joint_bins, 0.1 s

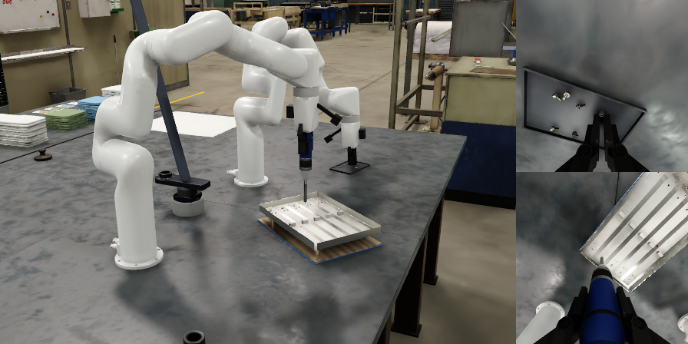R joints 74 14 -18 101 4 66 49, 351 125 988, 1 0 -100, 9 -100 0, 38. L joints -89 18 36 138 -10 26 140, 343 664 789, 10 -3 -99, -10 99 -4, 6. Camera 911 -1338 1432, -42 85 -32, 90 44 -1

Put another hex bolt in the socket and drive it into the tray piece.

128 128 128 128 128 128 128 3 127 128 128 129 129 127 127 24
